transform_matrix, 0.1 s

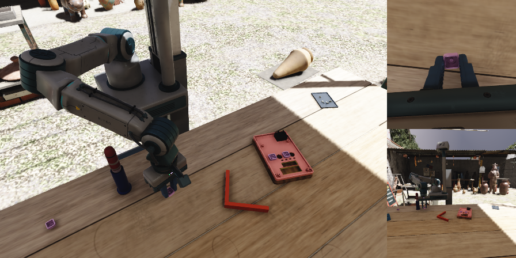R 143 561 78, 0 1 -100, 98 19 0, 22. Base. Camera 272 927 688, -37 -62 -69, -85 53 -2
matrix: -0.190 0.982 0.000 0.143 0.982 0.190 0.007 0.561 0.007 0.001 -1.000 0.078; gripper: 0.022
base: 0.000 0.000 0.000

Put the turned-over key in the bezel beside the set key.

matrix: -0.300 0.954 -0.001 0.101 0.954 0.300 0.007 0.570 0.007 0.001 -1.000 0.095; gripper: 0.016
